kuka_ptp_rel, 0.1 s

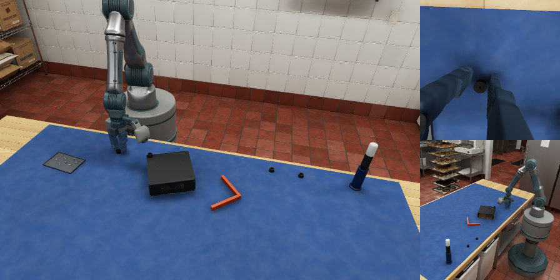R joints -9 20 136 0 25 24, 394 56 19, 0 -1 -100, 25 97 0, 32. Torso joints 56. Base. Camera 1375 664 884, -79 -16 -59, -23 97 3

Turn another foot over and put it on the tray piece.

PTP_REL {A1 0.29, A2 0.03, A3 0.06, A4 0.00, A5 -0.10, A6 -0.29}
GRIP(34.5)
